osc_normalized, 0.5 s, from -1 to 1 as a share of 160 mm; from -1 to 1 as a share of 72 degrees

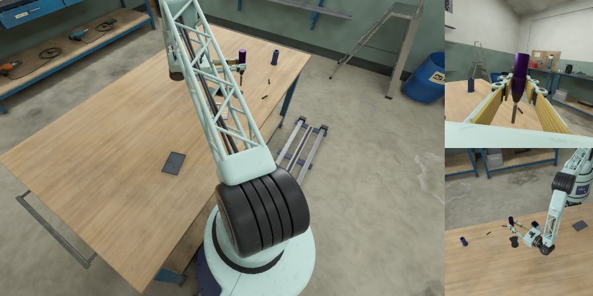R 462 -733 209, -78 -62 3, -62 78 0, 36. Base. Camera 19 149 825, 31 -49 -82, -84 -54 0

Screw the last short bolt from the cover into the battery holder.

[-0.008, -0.025, -0.137, -0.003, 0.002, 0.008, 0.73, 0.000, 0.000, 0.000]
